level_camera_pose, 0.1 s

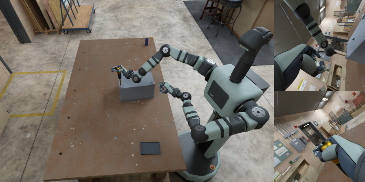R -185 865 999, -98 -11 -16, -15 -8 99, 0, tips 13 34 101, 18 37 104, 4 31 101, -10 38 102. L 157 896 821, -79 57 22, 32 69 -65, 6, tips 14 -26 91, 15 -53 92, 5 -37 62, -9 -34 55. Base. Camera 1251, 0 75 67, 100 0 0
R454716500402489484485492599000t500500500i500500500m500500500r500500500 L539724455421557522532569435006t500500500i500500500m500500500r500500500 B500500500

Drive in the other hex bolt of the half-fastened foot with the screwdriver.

R455714498402489484485492599000t508519491i495472479m500497498r500501500 L540724455421557522532569435006
